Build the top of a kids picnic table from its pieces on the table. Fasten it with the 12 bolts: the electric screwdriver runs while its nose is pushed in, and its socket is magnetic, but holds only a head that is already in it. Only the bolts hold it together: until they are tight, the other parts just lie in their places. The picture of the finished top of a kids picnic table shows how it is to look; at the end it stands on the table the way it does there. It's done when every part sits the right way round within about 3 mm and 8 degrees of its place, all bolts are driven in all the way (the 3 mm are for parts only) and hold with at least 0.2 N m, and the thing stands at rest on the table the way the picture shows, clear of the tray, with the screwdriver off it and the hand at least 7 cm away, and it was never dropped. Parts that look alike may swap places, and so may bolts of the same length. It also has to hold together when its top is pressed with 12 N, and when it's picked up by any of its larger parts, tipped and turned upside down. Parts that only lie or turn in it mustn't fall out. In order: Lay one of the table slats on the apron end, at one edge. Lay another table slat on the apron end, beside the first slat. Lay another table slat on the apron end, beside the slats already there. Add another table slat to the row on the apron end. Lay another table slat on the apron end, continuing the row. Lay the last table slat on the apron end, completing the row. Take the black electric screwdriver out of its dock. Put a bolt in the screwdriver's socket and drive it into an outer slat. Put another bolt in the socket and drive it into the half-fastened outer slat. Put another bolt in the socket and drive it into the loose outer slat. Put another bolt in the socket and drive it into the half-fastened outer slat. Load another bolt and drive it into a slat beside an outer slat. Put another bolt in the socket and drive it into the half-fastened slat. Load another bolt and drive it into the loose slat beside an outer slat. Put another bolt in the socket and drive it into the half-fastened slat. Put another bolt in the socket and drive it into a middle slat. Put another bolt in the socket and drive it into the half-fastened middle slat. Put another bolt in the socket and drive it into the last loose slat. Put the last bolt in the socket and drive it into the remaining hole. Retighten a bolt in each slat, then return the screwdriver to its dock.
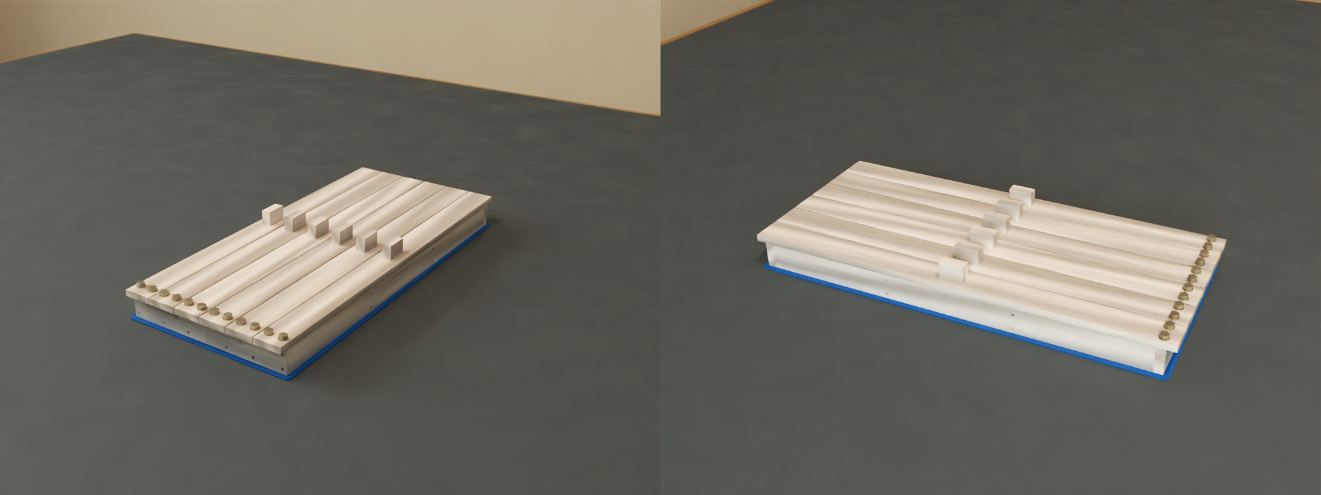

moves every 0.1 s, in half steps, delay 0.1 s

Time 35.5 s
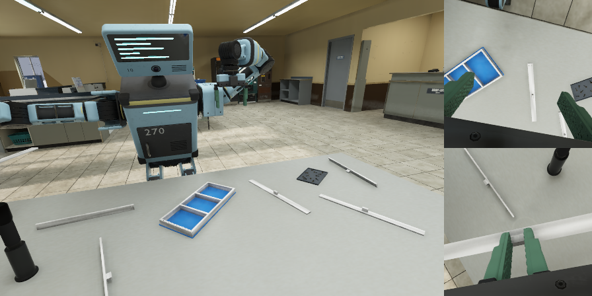C519 R329551398538593497490501400017e293528470 L512532484500600500597500523110e556485547

B512538500
B512539500
B512539500
B512539500
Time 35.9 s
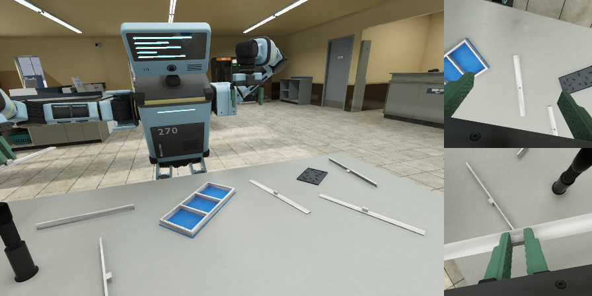C519 R346551397538593497490501400017e310528469 L529532483500600500597500523110e573485546

B512538500
B512538500
B512538500
B511537500
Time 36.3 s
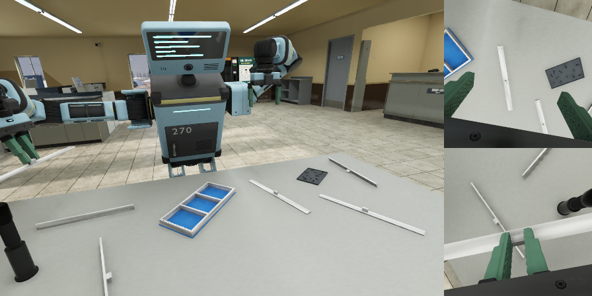C519 R363551396538593497490501400017e328528468 L546532482500600500597500523110e590485545

B511535500
B510534500
B510532500
B509529500
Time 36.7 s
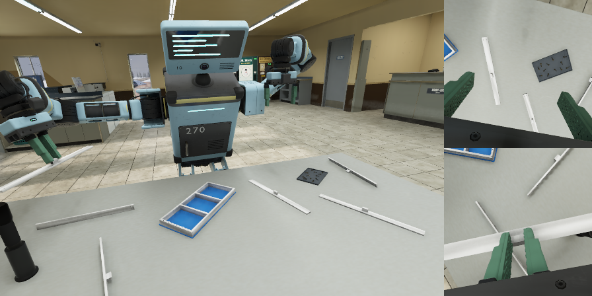C519 R380551395538593497490501400017e344528467 L563532481500600500597500523110e607485544

B508527500
B508524500
B507521500
B506518500
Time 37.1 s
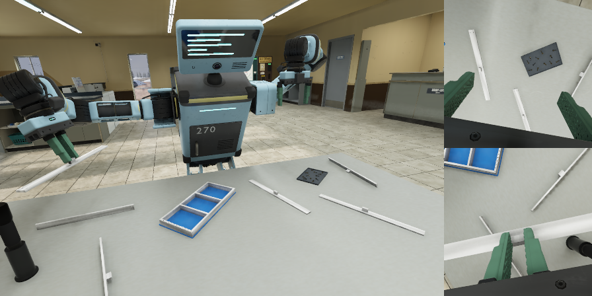C519 R392551394538593497490501400017e356528466 L575532480500600500597500523110e619485543

B504515500
B503512500
B503509500
B502505500
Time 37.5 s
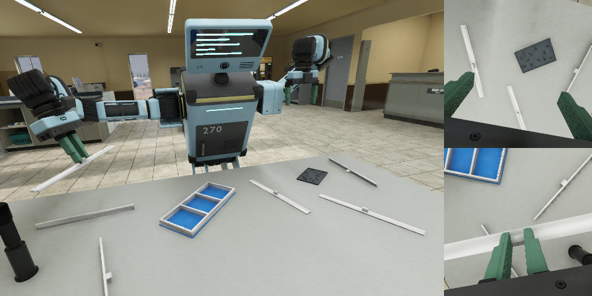C519 R399551394538593497490501400017e364528466 L582532480500600500597500523110e626485543

hold
hold
hold
hold
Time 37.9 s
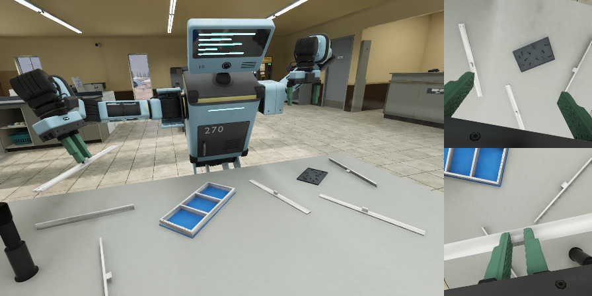C519 R401551393538593497490501400017e365528466 L584532479500600500597500523110e628485542

hold
hold
hold
hold
hold
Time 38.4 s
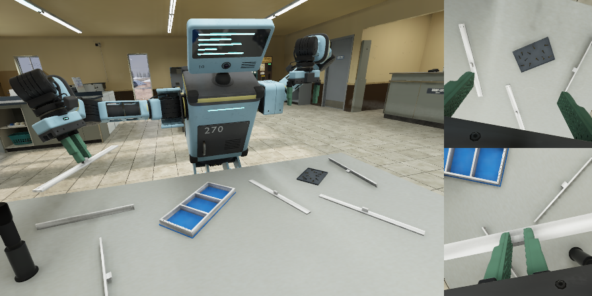C519 R401551393538593497490501400017e365528466 L584532480500600500597500523110e628485542

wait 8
R503502501
R514506504500502500500
R528514509500504500500
R550524515500506500500
R569534521500510500500
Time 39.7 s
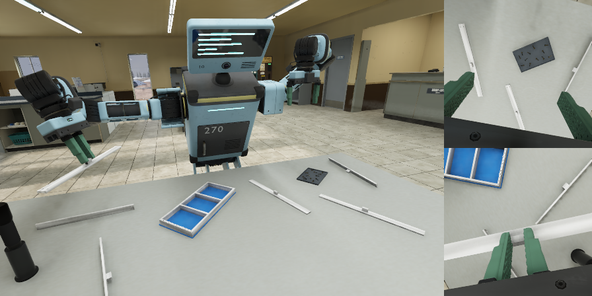C519 R404552394537593496489501401017e364529466 L584532479500600500597500523110e628485542

R583540525500512500500
R589544528499512498500
R590546530499512498500
R590548530502514499500
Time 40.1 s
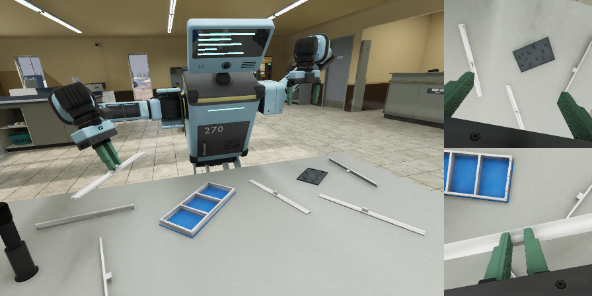C519 R421561400537593493481500402017e363531468 L584532480500600500597500523110e628485542

R592548529502514499500
R592546529500514500500
R592546529499512498500e517502470
R590548530499512498500
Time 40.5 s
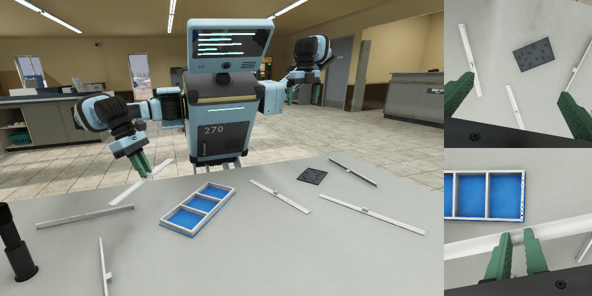C519 R440571406536593490470501405017e366533464 L584532479500600500597500523110e628485542

R588546526500514500500
R592548529500514500500
R592548529500512500500
R590546530500512500500
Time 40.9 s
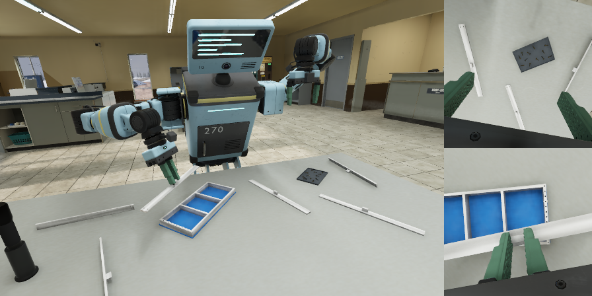C519 R460582412534593486461501408017e372535455 L584532480500600500597500523110e628485542

R589544528499514498500
R584548526499514498500
R573554523500510500500e560526455
R553552516500506500500
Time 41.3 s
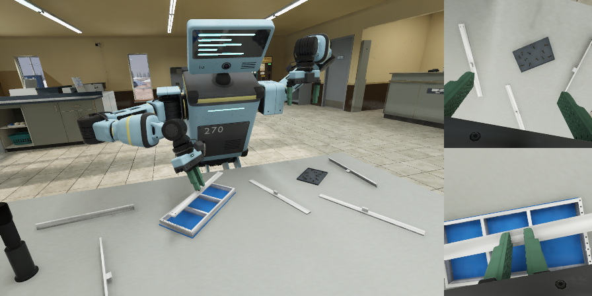C519 R479592418533593483452501412017e385541442 L584532480500600500597500523110e628485542

R527542508500504500500
R509532504
hold
R500504500
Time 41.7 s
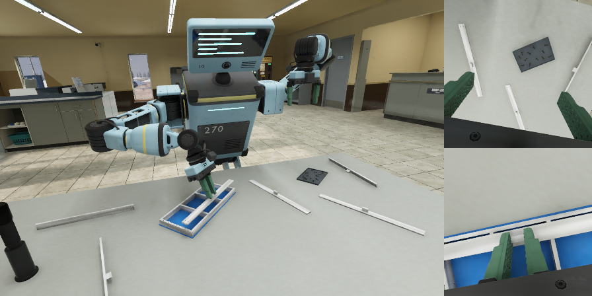C519 R487602421532593482449501414017e392545438 L584532479500600500597500523110e628485542

hold
hold
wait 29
R503508498
R507518496501502497500
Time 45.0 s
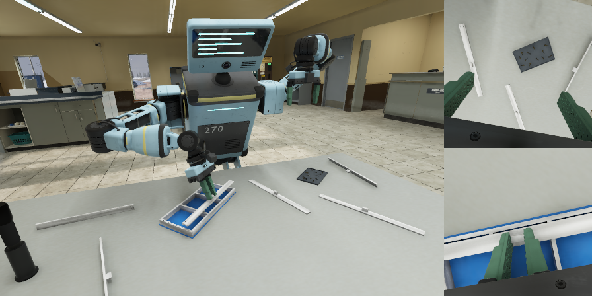C519 R487602421532593482449501414017e392546438 L584532480500600500597500523110e628485542

R509524495
R507522496
R503518498499500498500
R502512499
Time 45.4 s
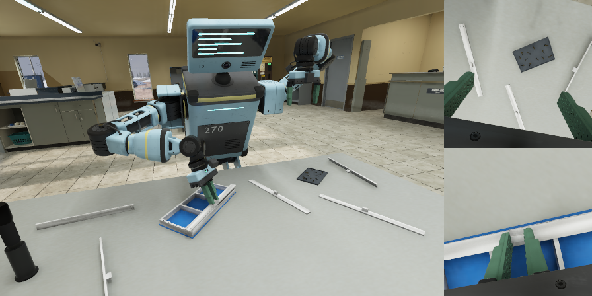C519 R488607420533593482449502414017e394548438 L584532479500600500597500523110e628485542

R500508500
R500506500
hold
R500508500
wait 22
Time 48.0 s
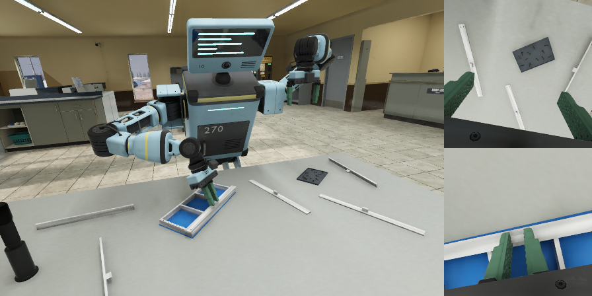C519 R488608420534592481449501414017e393549438 L584532480500600500597500523110e628485542

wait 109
R500508500503500501517
hold
hold
hold
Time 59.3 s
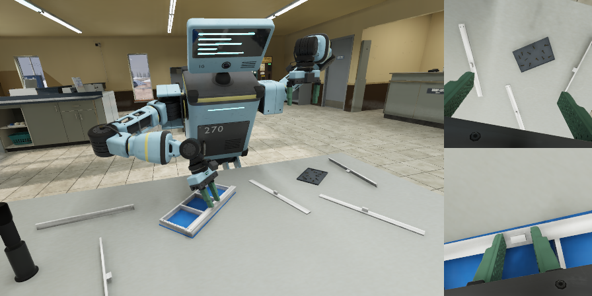C519 R489609420534592482449502414033e394550438 L584532480500600500597500523110e628485542

hold
R498494501
R497482504500498500500
R509464508501492502500e508476489
R525452516503484505500
R545458523503476510500
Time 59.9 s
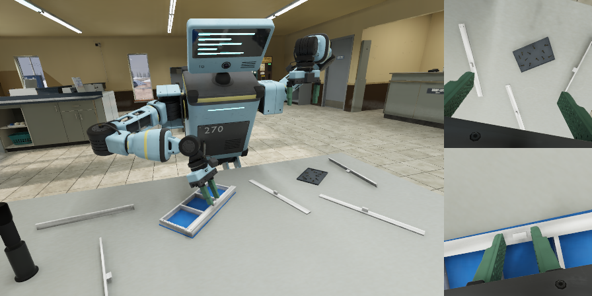C519 R489605421534593483451502413034e394547437 L584532480500600500597500523110e628485542

R560476526504470511500
R569492525504466511500
R571496524504464511500
R571498524502464512500e592488471
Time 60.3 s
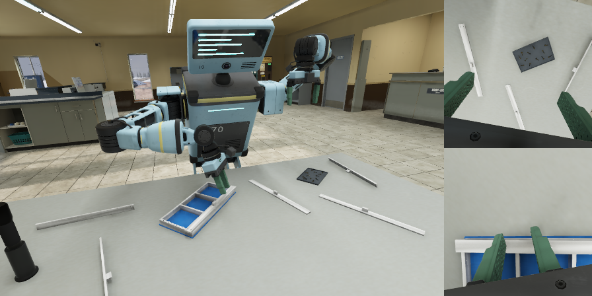C519 R501599426529595493470502404034e408544430 L584532480500600500597500523110e628485542

R571498524501464511500
R571498524500464512500
R571500524500466512500
R571498524500466512500
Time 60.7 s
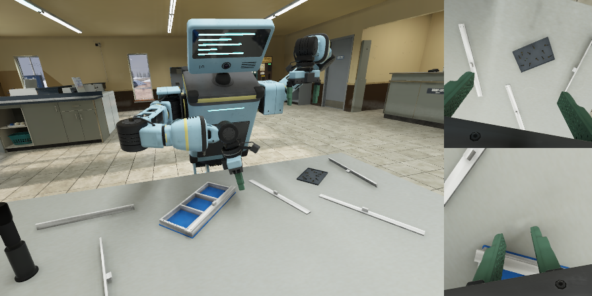C519 R516598431521598501497501400034e428542425 L584532480500600500597500523110e628485542

R568498523498466513500
R568496523496464514500
R568498523497464511500
R571498524496464509500
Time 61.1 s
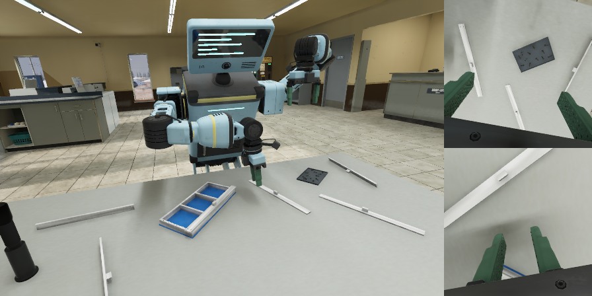C519 R531598436511599504523501403034e449540425 L584532480500600500597500523110e628485542

R570500523494466510500
R564514519494470510500
R553532516495474507500
R534538511496482505500
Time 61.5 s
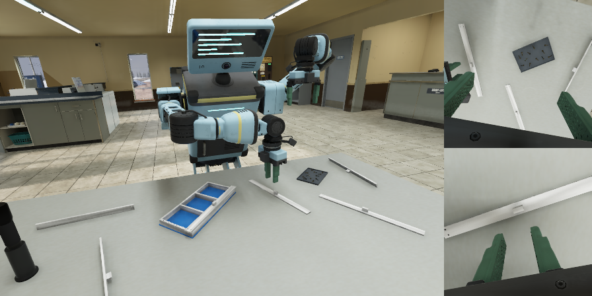C519 R546599441502600503547501412034e469539430 L584532480500600500597500523110e628485542

R514534504
R503522501
hold
hold
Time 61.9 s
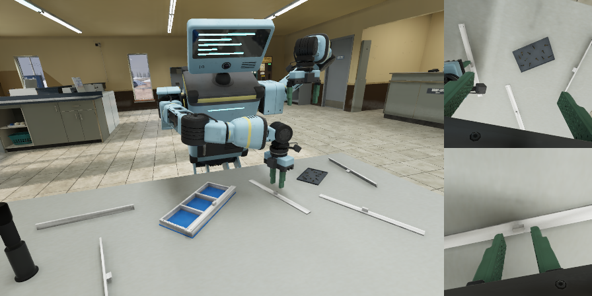C519 R551606443499600501554501416034e475542433 L584532480500600500597500523110e628485542

hold
hold
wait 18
R500506500
R499516498
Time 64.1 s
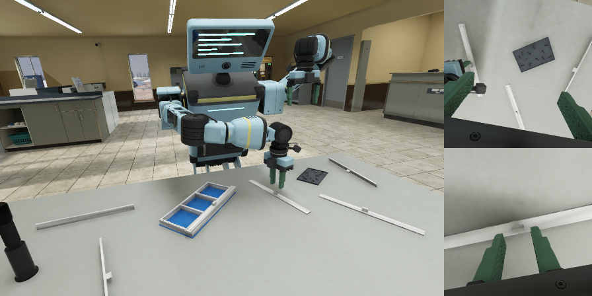C519 R551606443500600501554501416034e475542433 L584532480500600500597500523110e628485542

R497526499
R497530499
R499528498
R499520498
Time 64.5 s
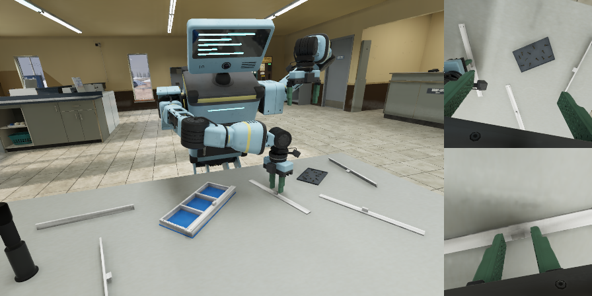C519 R550611442500600501554501416034e475545433 L584532480500600500597500523110e628485542

R497514499
R500512500
R500508500
hold
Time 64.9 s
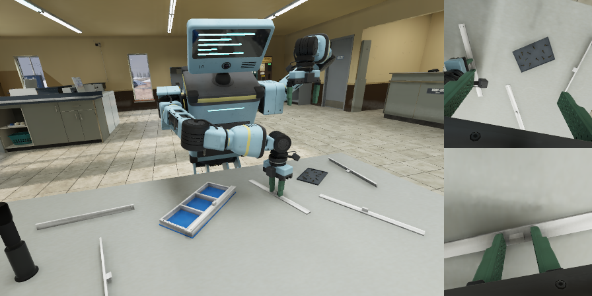C519 R550615442499600501554501416034e474547434 L584532480500600500597500523110e628485542

hold
R500500500500500500466
hold
hold
hold
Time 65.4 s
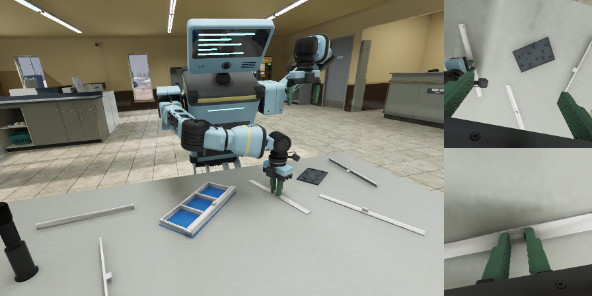C519 R550615442500600501554501416017e474547434 L584532480500600500597500523110e628485542

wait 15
R500498500
R500490500
R497476499
R490458499500492500500
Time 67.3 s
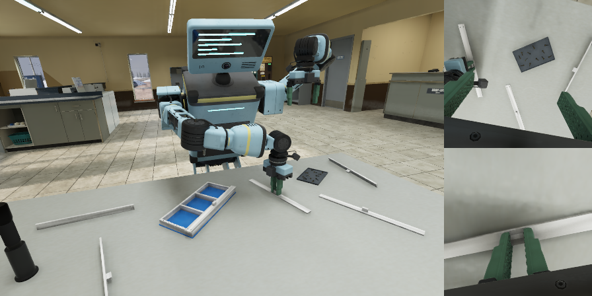C519 R550613442500600501554501416017e474547434 L584532480500600500597500523110e628485542

R480442497500484500500
R468448493500476500500
R457466490501468502500
R455484489501464502500
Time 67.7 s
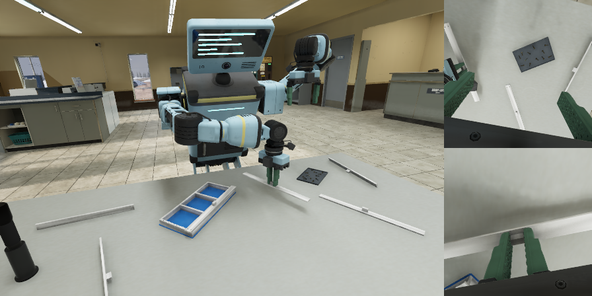C519 R545603441500600500565500424017e470541431 L584532480500600500597500523110e628485543

R455492489500462500500
R454496492500462500500e455488486
R454498492501464502500
R454498492501464502500
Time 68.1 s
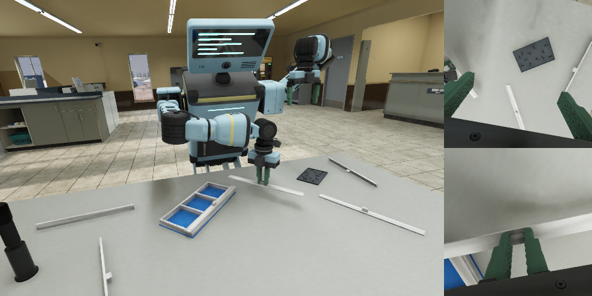C519 R535601439500600500584500446017e460538427 L584532480500600500597500523110e628485543

R453498490500462500500
R453496490500462500500
R453498490501464502500
R453498490501464502500
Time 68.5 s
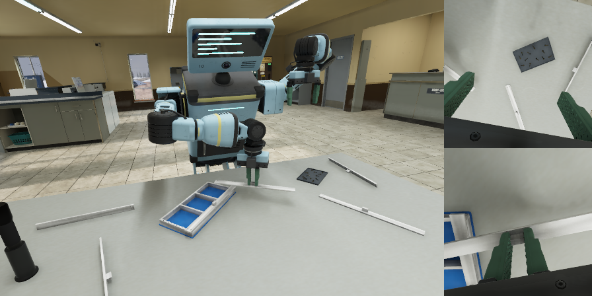C519 R524600437500600500596501471017e450537425 L584532480500600500597500523110e628485542

R453496490500464500500
R454496492500462500500
R456496491500464500500
R453496490500464500500
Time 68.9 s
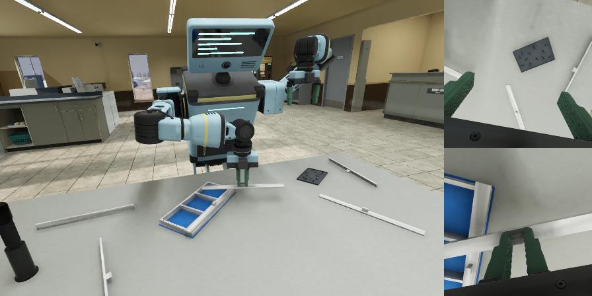C519 R514600435500600500600500499017e440536424 L584532480500600500597500523110e628485542

R453496490500464500500
R454498492501462502500
R455498489501462502500
R453496490500464500500
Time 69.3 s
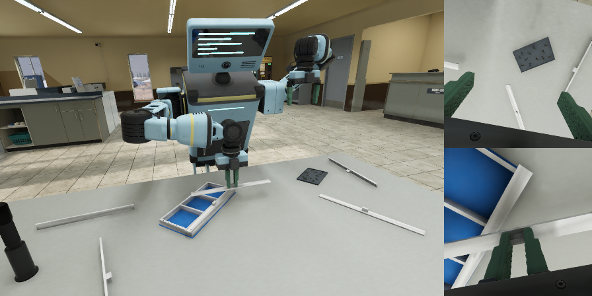C519 R504599433499600500596500527017e429535424 L584532480500600500597500523110e628485542

R454496492500464500500e454488508
R454498492500462500500
R453498490500462500500
R453498490501464502500
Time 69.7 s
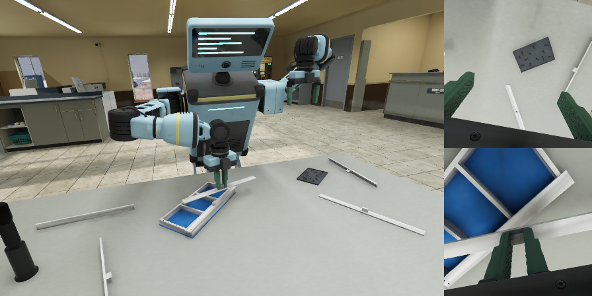C519 R494598430500600500585500553017e419533426 L584532480500600500597500523110e628484543

R453494490501464502500
R453494490500464500500
R454498492500464500500
R458508491498466501500
